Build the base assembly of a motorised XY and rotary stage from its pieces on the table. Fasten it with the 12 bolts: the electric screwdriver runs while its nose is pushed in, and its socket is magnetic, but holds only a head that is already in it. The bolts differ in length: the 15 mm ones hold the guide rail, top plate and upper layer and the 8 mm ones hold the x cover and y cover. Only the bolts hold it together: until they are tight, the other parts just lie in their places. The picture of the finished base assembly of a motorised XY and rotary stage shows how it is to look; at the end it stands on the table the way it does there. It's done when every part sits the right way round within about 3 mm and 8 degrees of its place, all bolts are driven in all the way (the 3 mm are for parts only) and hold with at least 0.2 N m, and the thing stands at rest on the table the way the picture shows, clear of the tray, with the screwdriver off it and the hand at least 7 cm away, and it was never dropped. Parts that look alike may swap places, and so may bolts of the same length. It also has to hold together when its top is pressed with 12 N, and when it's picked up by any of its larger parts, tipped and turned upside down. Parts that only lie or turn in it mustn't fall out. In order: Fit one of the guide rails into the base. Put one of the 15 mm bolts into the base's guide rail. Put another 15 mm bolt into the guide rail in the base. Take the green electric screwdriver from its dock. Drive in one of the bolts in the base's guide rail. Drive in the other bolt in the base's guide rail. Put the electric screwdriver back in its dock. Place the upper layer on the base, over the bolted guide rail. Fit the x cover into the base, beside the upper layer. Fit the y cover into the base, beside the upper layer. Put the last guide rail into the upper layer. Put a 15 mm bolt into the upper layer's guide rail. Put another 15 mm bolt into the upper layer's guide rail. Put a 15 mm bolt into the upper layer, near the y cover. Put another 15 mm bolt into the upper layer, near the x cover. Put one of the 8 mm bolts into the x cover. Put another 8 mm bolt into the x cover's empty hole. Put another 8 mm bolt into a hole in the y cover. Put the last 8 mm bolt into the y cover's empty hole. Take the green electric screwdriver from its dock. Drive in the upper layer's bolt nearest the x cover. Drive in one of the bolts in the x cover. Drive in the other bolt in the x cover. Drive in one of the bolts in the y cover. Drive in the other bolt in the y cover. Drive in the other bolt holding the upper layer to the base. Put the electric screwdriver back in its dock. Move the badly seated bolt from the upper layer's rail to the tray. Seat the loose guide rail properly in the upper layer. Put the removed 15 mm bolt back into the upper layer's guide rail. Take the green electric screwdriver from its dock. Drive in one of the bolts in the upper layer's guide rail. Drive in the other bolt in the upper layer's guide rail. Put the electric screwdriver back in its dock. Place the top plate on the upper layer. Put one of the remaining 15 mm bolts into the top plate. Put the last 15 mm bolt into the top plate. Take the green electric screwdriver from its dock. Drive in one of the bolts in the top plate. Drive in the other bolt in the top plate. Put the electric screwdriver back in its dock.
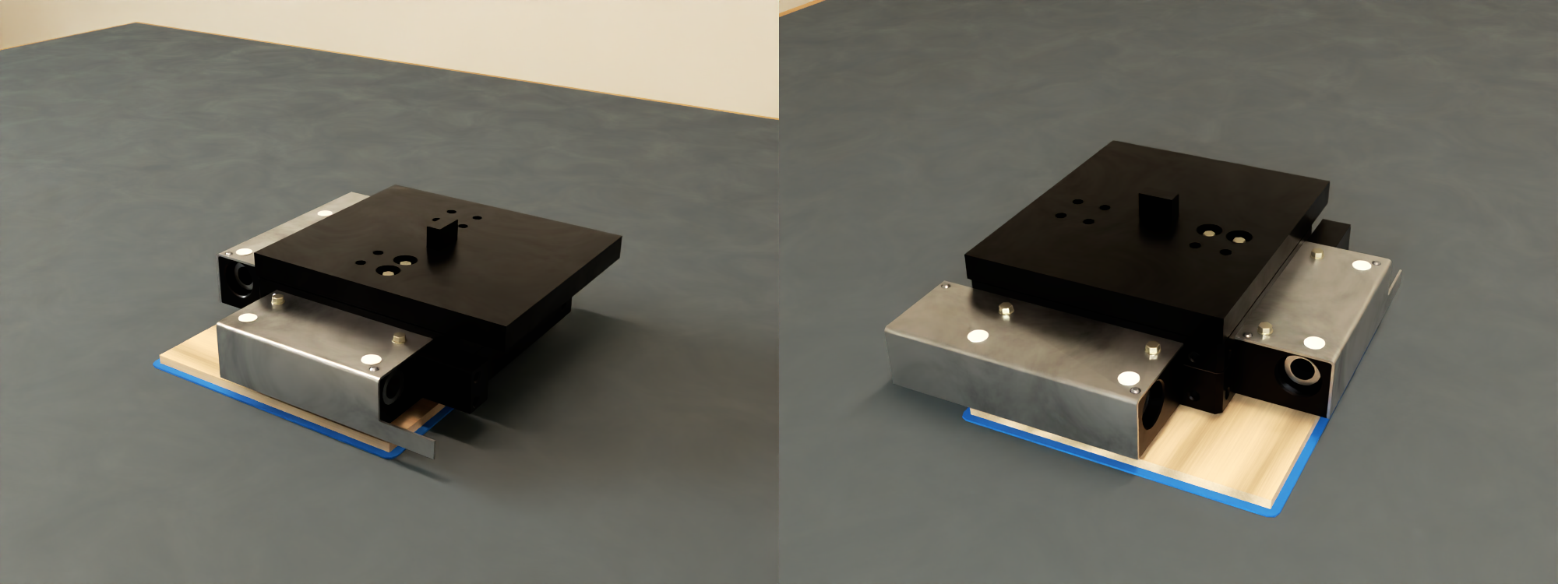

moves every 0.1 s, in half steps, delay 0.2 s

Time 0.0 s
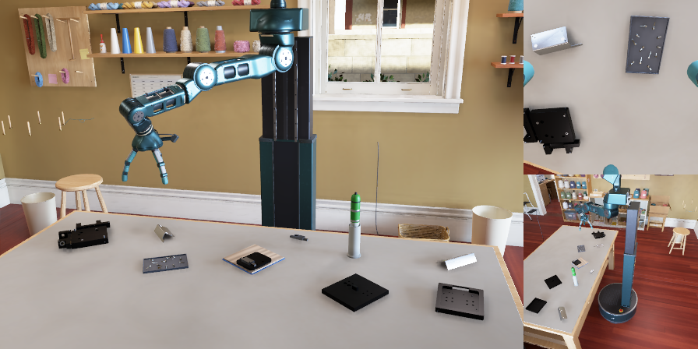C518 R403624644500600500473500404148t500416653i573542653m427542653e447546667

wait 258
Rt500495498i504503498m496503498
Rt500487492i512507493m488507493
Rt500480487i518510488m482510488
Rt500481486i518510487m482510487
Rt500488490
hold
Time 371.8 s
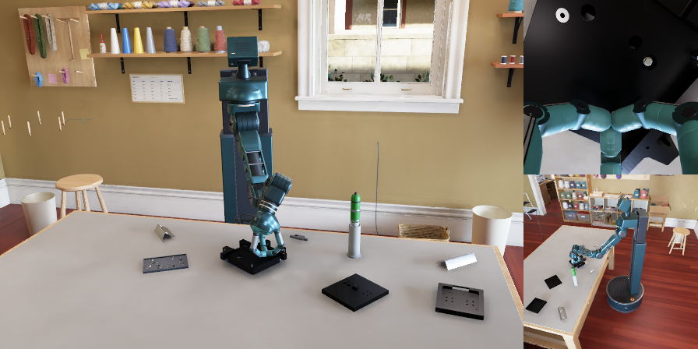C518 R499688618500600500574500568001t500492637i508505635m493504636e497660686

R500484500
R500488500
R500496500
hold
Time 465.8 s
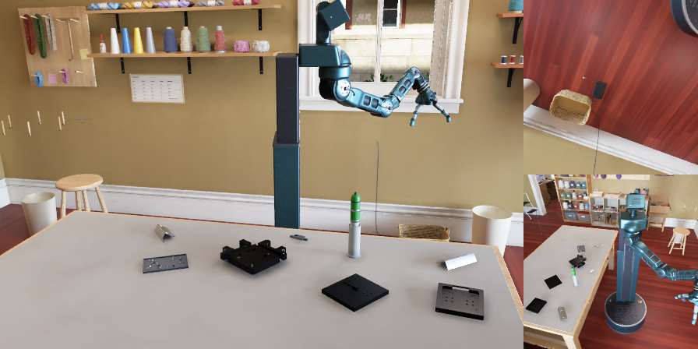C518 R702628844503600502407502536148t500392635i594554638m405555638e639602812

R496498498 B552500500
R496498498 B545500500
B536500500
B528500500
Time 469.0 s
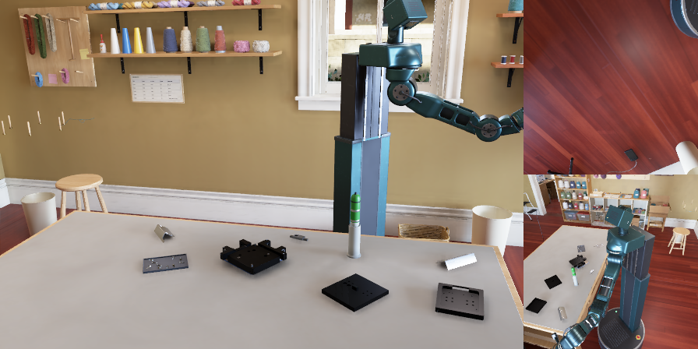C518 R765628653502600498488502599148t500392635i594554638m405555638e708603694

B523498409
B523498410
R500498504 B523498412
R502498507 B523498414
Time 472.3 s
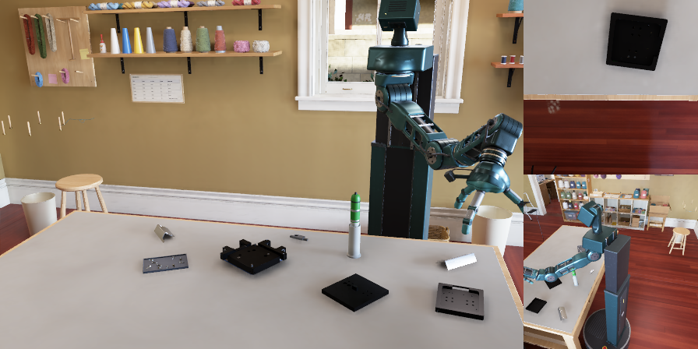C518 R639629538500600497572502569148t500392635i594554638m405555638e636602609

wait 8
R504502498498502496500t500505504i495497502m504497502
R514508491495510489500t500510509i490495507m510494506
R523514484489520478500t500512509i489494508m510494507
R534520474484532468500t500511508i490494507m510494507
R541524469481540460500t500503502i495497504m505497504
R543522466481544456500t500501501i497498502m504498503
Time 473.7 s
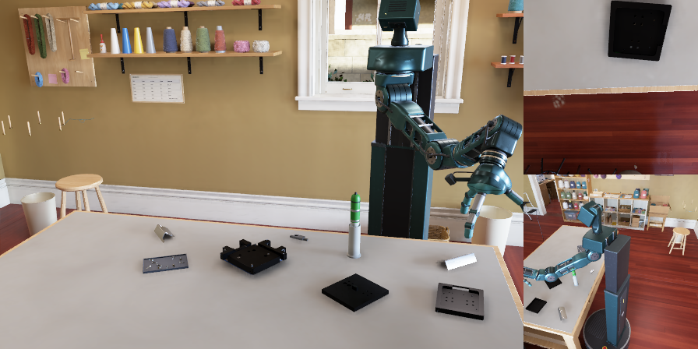C518 R642630537507599493576499564148t500401643i586549643m413550643e636602609

R541518465482544453500t500502501i499499501m503498502
R535514463484546452500t500503502m502499502
R531510463486548453500t500504501i494496503m506496503
R525508464489550454500t500511504i483490507m517490507
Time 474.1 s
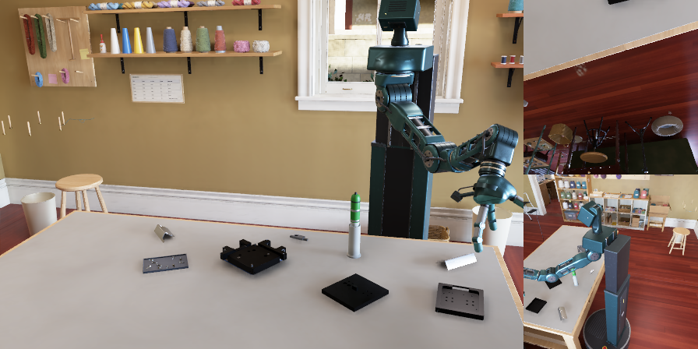C518 R651634529532591474589481541148t500406646i580546647m419547647e634605610

R518506464492550455500t500518506i473485508m526485508
R513506467492550457500t500500502i503502500m497502500
R507506468494552456500t500491497i515508494m486508494
R501506470497552457500i518510493m483510493
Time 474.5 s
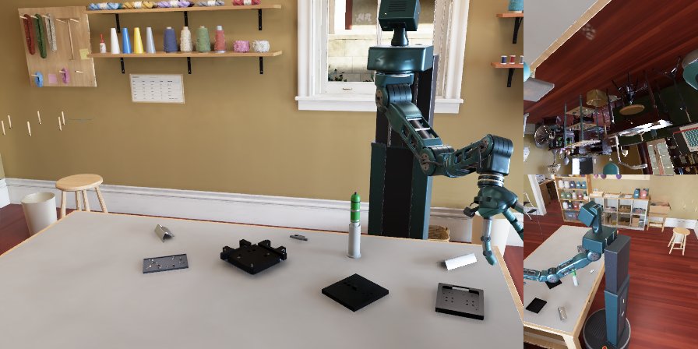C518 R657636521546576453588454512138t500418651i565537654m435538654e632607610

R493506472497552457500
R490508476500552458500
R485512478502554459500
R481514480503554461500
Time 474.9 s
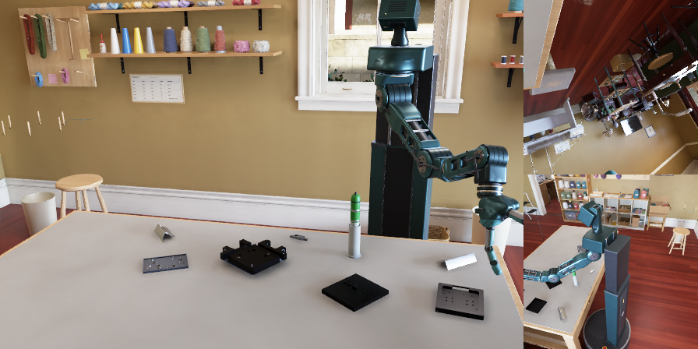C518 R657636514546559434569429484148t500409648i578545649m422545649e630610611

R477518485505554460500
R474520488508554461500
R470524493510554462500
R470528497510554462500
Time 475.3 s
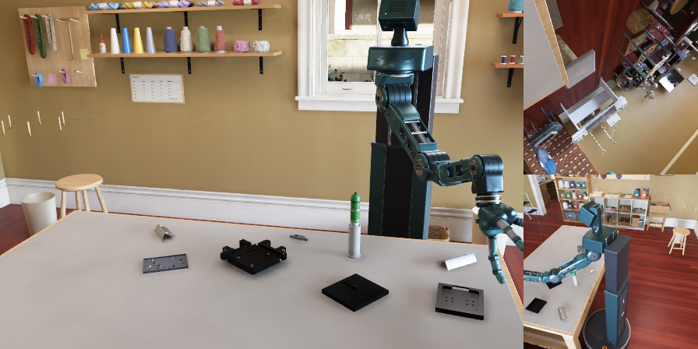C518 R654639509533549420535415462148t500408648i579546648m421546648e629612612

R470532503511554463500t500499500
R470534508514556464500
R470536512516556463500
R470540517518554464500
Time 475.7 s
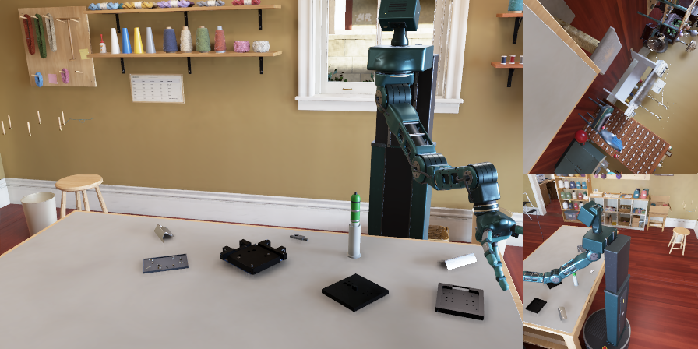C518 R647645509514549414494414450148t500408648i579546648m421546648e627615613

R472544520518554464500
R476544523521554465500
R479546530524554466500
R483544533524552466500
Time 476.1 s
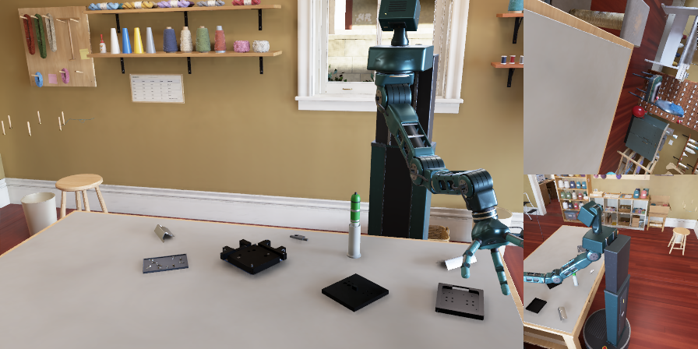C518 R640653512494558419453427450148t500407648i579546648m421546648e626617615

R485548538524552468500
R490546543527552469500
R494546547529552468500
R499544549529552468500
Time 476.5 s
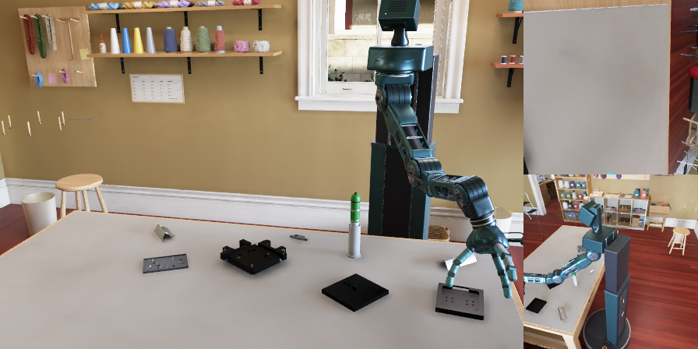C518 R636663519482574435422449464148t500407648i579546648m421546648e624619616

R504542549530552470500
R509540551533552471500
R515536553534550470500
R518532556534548470500
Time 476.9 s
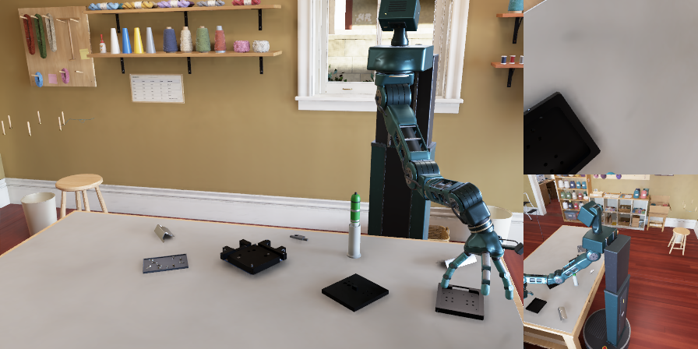C518 R636673530480589459404474489148t500407648i579546648m421546648e623621617

R523528556534548470500
R526528554535546472500
R524530544531538476500
R516534528520524486500
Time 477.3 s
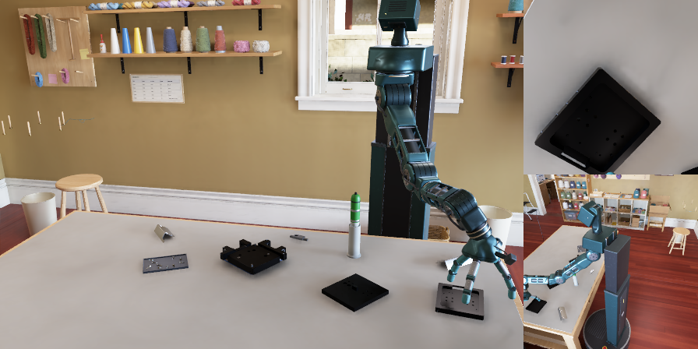C518 R640680542491599488402493520148t500407648i579546648m421546648e622623618

R507532514510510493500
R503518505
R500504500500500500500
hold
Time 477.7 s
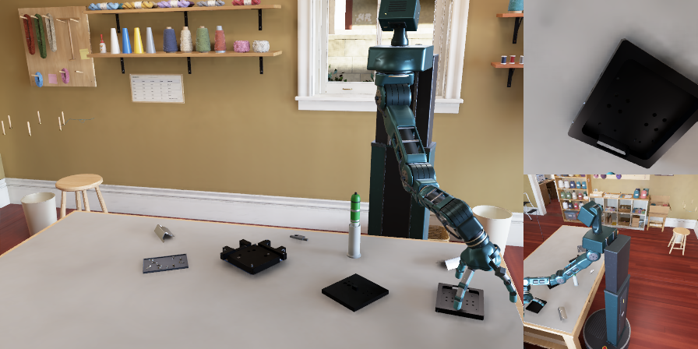C518 R644687549502600504407500538148t500407648i579546648m421546648e621623619

hold
hold
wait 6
R500508500
R499516503
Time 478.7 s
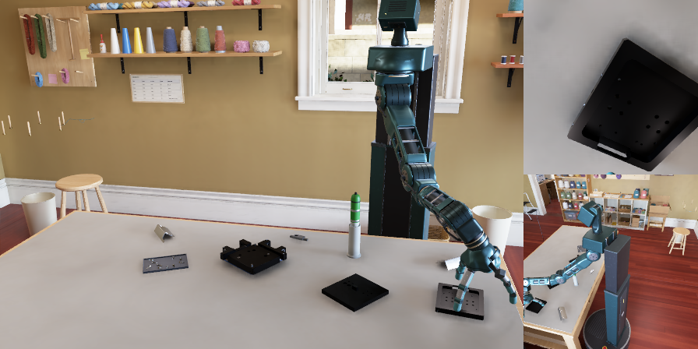C518 R644687549502600504407500538148t500407648i579546648m421546648e621623619

R499520503
R498520501
R500514500
R500510500
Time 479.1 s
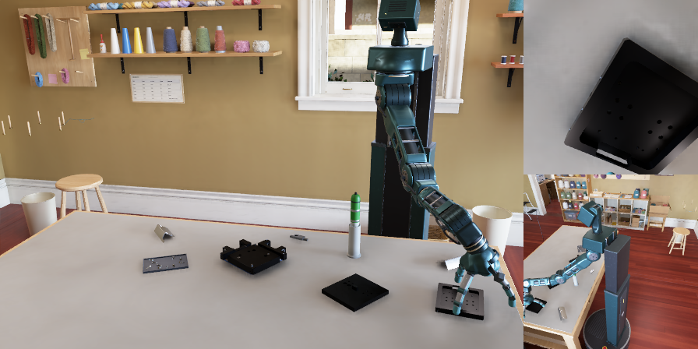C518 R644690549502600505407500538148t500407648i579546648m421546648e621623619

hold
Rt500503502i500500501m500500501
R500500500t500508505i495497504m505497504
R501502502t500512504i490494504m510494504
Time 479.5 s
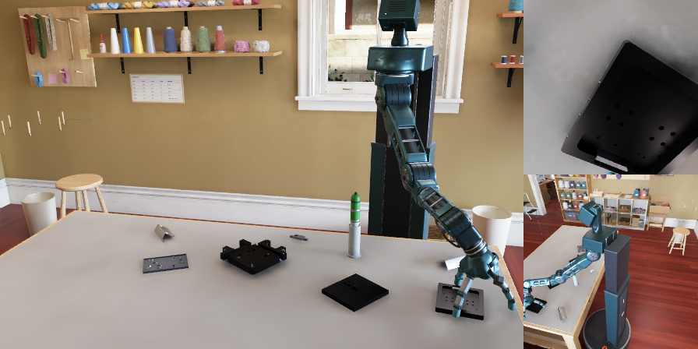C518 R644692549502600504407500538148t500408648i579546648m421546648e621623618

Rt500511502i488493503m512493503
R500502500i490494501m510494501
Rt500502500i499499501m501500501
Rt500501500
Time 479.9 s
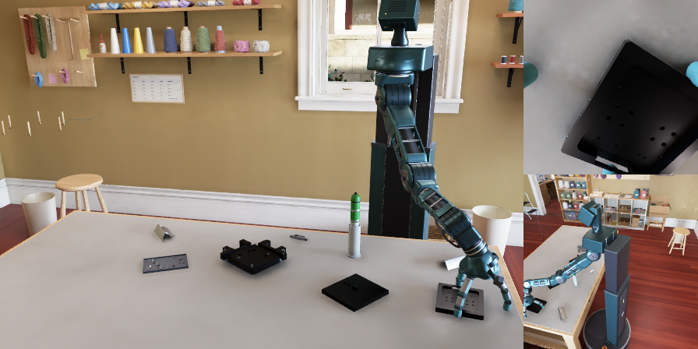C518 R644692549502600505407500538146t500421652i571541651m429541651e621623618

Rt500504500
Rt500509500
Rt500501502i492495503m508495503
Rt500506503i482490505m518490505
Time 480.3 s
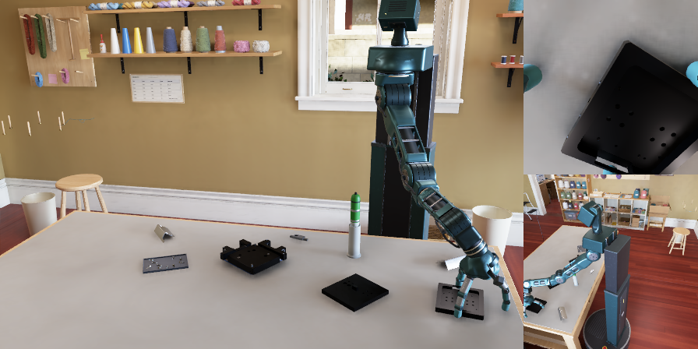C518 R644692549502600504407500538145t500424652i572541652m427542652e621623618

Rt500513503i472484505m529483505
Rt500518502i468481504m532481505
hold
hold
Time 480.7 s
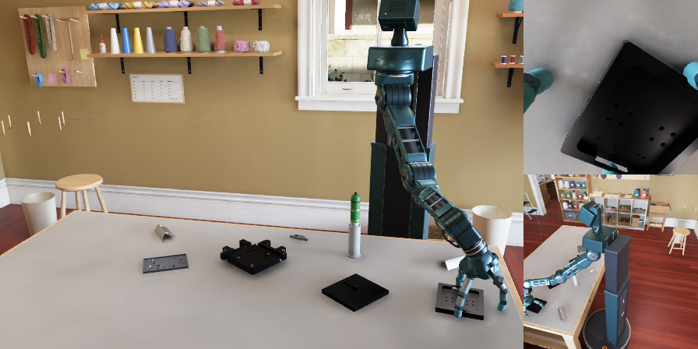C518 R644692549502600504407500538133t500436656i569540653m430541652e621623618

hold
hold
hold
hold
hold
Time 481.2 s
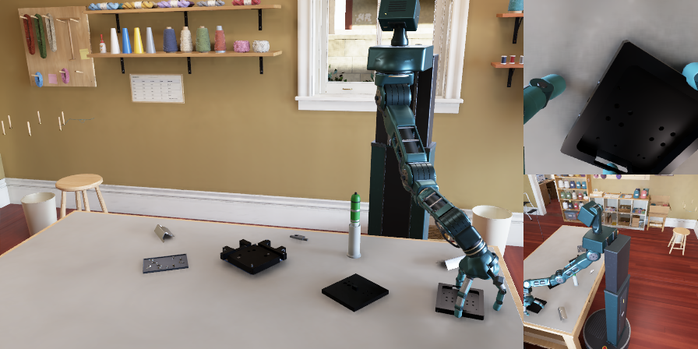C518 R644692549502600504407500538128t500444656i569540653m430541652e621623618

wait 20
R500492500
R500478500
R499456498
R497434495497502499500
R489416486495506498500
R480404477492510497500
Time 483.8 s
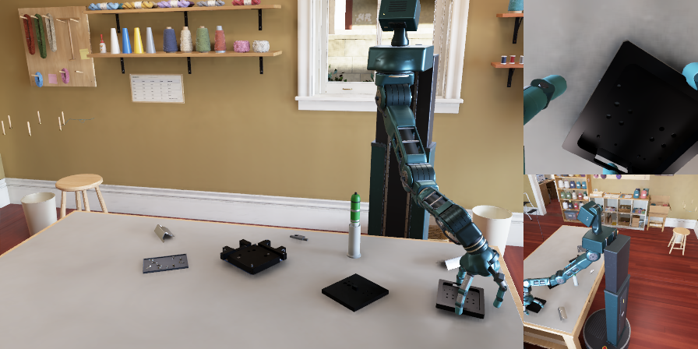C518 R644689549502600505407500538127t500445656i569540653m430541652e621624619

R473398467489510496500
R472398465488512495500
R471398463488512495500
R472400465488512495500
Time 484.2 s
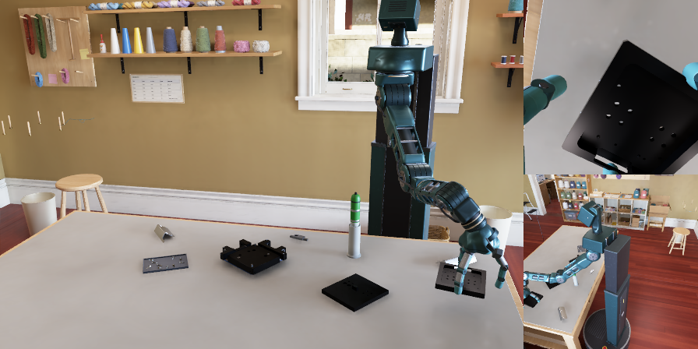C518 R641670545505600498410505543127t500445656i569540653m430541653e619623618

R472398465487512495500
R473400467487512495500
R470400466488512495500
R471398463488512495500
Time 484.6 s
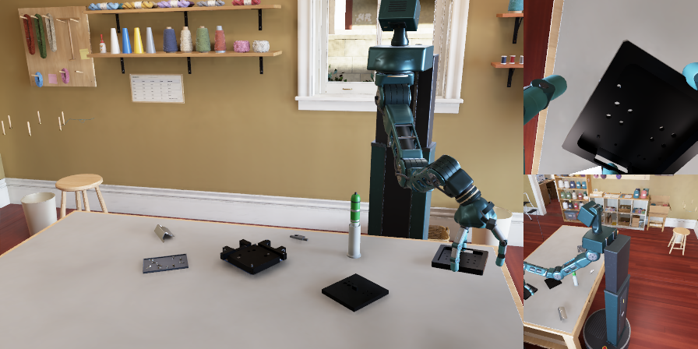C518 R635650537508599489414513550127t500445656i569540653m430541653e615617614

R472398465487512495500
R472398465487512495500
R472398465487512495500
R472398465486514494500
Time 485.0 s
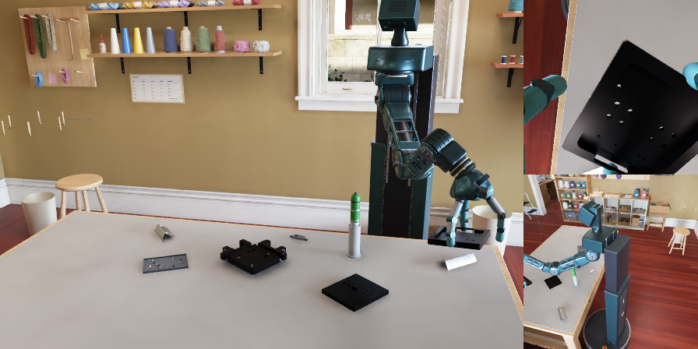C518 R629630529511597479419521555127t500445656i569540653m430541652e611608609

R473400467488514493500
R473398467488512495500
R472398465487512495500
R472398465487512495500
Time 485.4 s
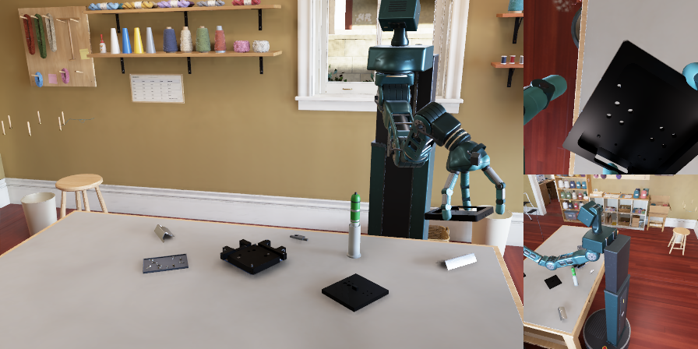C518 R624609521513594469426530560127t500445656i569540653m430541652e608597605

R472400465487512495500
R473400467487512495500
R472404469487512495500
R474406470487512495500
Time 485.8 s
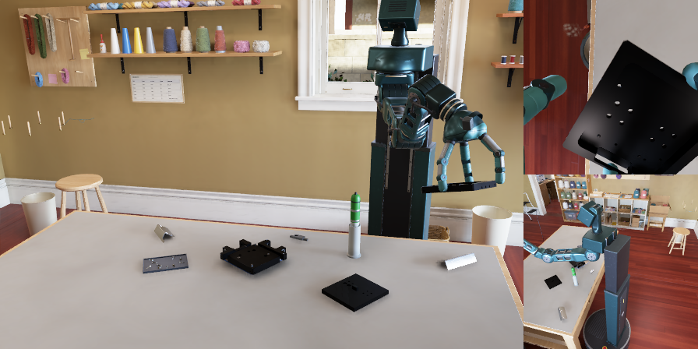C518 R618589513514591460433538563127t500445656i569540653m430541652e605581601

R479422475489510496500
R485440483492508497500
R491466491495504498500
R496484497
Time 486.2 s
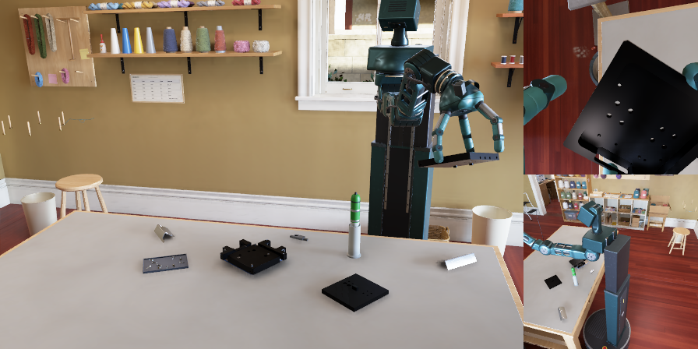C518 R613571507514586451439546565127t500445656i569540653m430541652e602564601

hold
hold
hold
hold
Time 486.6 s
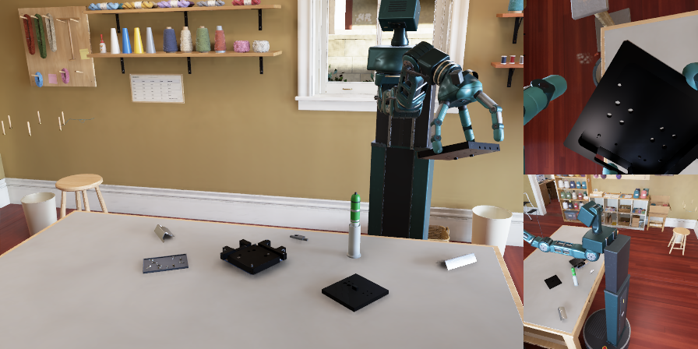C518 R612566505514585449441548565127t500445656i569540653m430541652e602560602

hold
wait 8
R499490503
R499480503
R499464503e500466500
